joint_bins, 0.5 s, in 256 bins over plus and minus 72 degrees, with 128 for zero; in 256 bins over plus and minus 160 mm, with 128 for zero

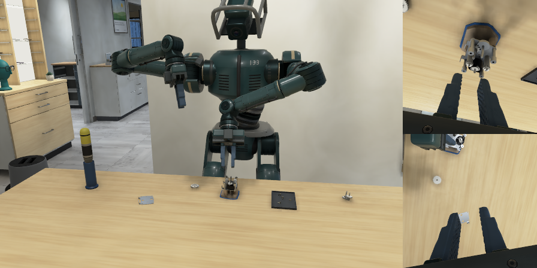R joints 107 53 -85 115 -84 83 -51, 456 -166 314, 33 20 -92, 84 38 38, 26. L joints 95 9 -114 108 -128 79 -66, 458 -10 104, 58 4 -81, -7 100 0, 22. Torso joints 359. Base. Camera 1529 118 530, -94 -19 -28, -19 98 -3

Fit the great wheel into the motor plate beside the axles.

118 123 119 128 121 124 115 106 137 147 138 131 158 123 102 52 130 128 128 128
